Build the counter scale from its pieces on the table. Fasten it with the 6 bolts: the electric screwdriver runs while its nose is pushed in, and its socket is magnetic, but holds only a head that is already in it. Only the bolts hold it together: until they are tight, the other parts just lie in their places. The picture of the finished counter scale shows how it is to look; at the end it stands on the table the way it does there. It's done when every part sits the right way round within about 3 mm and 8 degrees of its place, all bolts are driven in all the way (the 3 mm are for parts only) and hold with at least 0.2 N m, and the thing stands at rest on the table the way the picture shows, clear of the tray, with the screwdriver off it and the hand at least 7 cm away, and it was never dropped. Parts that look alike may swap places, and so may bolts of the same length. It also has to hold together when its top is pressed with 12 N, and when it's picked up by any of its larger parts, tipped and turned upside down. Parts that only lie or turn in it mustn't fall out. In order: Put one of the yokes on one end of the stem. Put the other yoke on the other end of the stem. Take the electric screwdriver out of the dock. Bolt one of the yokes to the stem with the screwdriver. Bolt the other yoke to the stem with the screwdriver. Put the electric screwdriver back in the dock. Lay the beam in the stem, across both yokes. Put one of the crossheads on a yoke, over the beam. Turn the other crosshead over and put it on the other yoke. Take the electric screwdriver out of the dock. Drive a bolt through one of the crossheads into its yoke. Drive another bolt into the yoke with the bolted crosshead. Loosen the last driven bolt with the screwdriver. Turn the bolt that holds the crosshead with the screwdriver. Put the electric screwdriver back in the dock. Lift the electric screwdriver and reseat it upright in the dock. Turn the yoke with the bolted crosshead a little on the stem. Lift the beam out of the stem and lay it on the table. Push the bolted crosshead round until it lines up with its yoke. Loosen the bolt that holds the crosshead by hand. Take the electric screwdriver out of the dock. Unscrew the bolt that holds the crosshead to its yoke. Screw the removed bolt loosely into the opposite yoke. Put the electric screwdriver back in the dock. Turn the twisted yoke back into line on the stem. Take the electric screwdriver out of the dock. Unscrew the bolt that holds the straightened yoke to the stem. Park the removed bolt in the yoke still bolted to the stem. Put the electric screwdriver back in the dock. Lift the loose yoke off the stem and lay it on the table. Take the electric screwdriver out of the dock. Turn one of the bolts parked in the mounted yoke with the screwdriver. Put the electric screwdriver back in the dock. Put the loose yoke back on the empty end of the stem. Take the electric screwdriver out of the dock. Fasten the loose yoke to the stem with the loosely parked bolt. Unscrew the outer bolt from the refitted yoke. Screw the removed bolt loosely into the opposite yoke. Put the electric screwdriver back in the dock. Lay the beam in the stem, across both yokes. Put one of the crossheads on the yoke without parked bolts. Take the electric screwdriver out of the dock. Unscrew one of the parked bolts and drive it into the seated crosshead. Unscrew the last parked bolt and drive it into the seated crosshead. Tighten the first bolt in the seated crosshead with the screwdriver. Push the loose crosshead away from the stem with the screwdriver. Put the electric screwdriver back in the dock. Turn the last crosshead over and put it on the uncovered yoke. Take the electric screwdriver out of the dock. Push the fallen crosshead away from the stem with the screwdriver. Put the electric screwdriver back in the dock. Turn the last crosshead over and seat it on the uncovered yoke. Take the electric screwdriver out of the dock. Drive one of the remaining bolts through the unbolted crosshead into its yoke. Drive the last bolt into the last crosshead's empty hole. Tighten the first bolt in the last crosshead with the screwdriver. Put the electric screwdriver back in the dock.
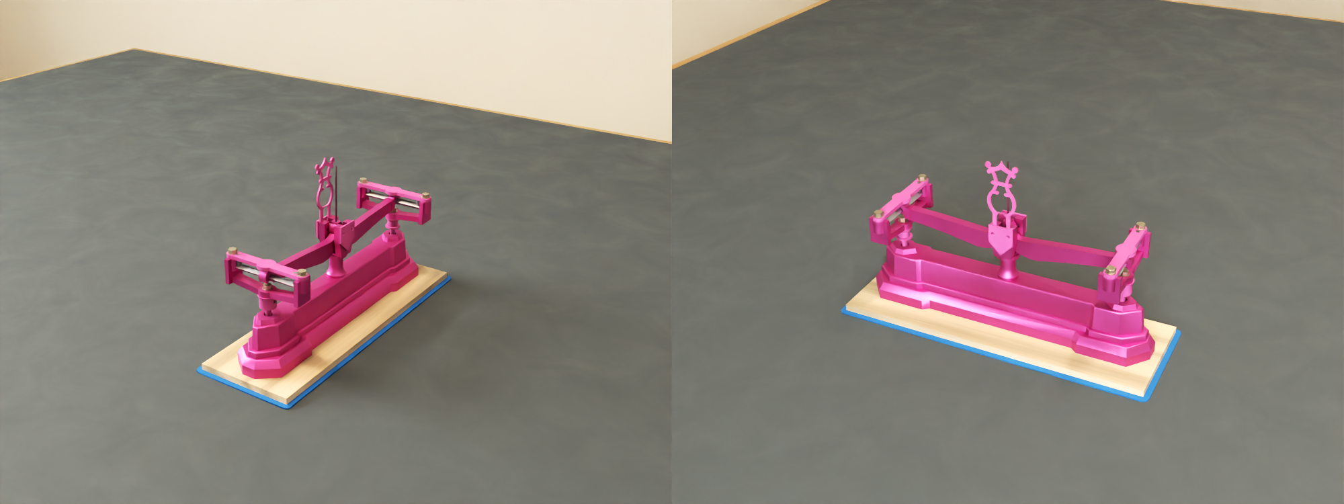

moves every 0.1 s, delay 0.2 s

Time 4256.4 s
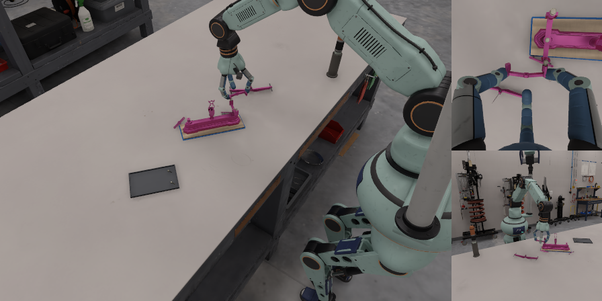C546 R505690503514599501403514519050t500458646i534521646m485509641e555584456

Rt499519495
Rt499519495
Rt499519496
Rt499519496
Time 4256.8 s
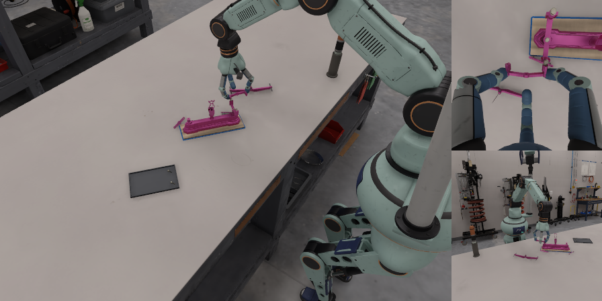C546 R505690503514599501403513519050t500458646i534521646m485509641e556584456

Rt499519495
Rt499519495
Rt499519495
Rt499519495
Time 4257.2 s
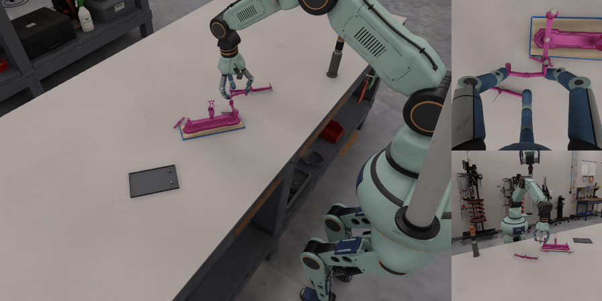C546 R505690503514599501403513519050t500458646i535521646m485509641e556584456

Rt499519495
R500500500t499519495
Rt499519495
R500501500t499518495
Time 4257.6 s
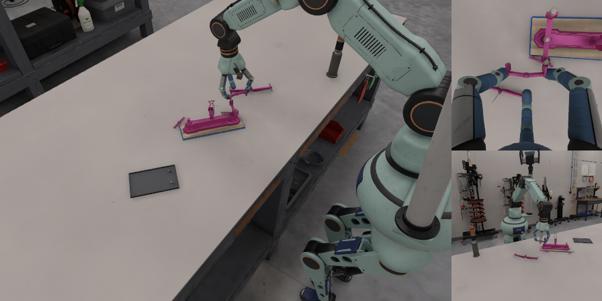C546 R505690503514599501403513519050t500458646i535521646m485509641e556584456

Rt499518495
Rt499518496
Rt499518496
Rt499518496
